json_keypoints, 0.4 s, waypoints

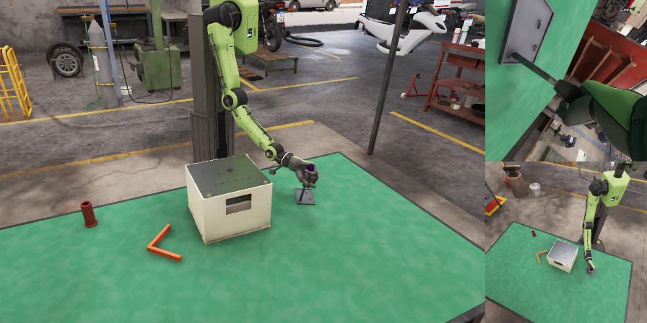R 619 -311 135, 73 -66 -16, 64 75 -15, 0, tips 35 63 103, 20 37 68, 6 36 67, -9 33 62. Base. Camera 979 -1355 846, -48 73 -49, 83 55 1
{"arm": {"points": [531.7, -232.1, 155.1, 613.0, -319.0, 137.0, 625.9, -304.0, 134.0], "thumb": [35.3, 63.4, 102.7], "index": [20.3, 37.2, 67.5], "middle": [5.5, 36.3, 67.3], "ring": [-9.3, 33.5, 61.5]}, "base": [0.0, 0.0, 0.000]}

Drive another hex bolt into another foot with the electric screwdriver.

{"arm": {"points": [525.6, -240.7, 153.4, 608.2, -326.6, 136.1, 621.0, -311.4, 133.2], "thumb": [34.1, 64.9, 101.7], "index": [20.3, 46.2, 57.5], "middle": [4.6, 44.3, 60.4], "ring": [-10.3, 43.2, 53.3]}}
